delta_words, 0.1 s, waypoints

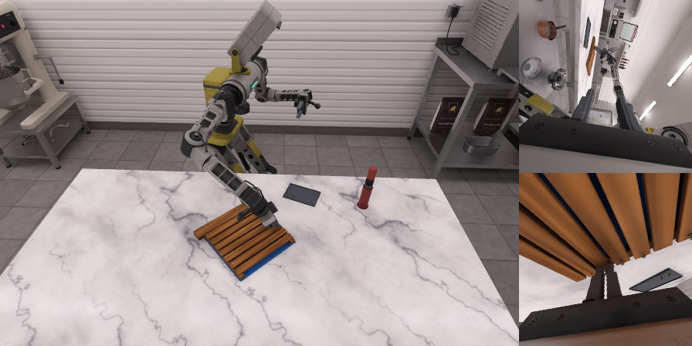R 52 947 794, 45 88 18, -37 0 93, 6. L 200 847 1478, -32 -1 -95, 0 -100 1, 40. Base. Camera 987, -1 65 76, 100 1 0

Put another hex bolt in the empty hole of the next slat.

R up 2 tipaway 0 close 6 L right 0 B500500500
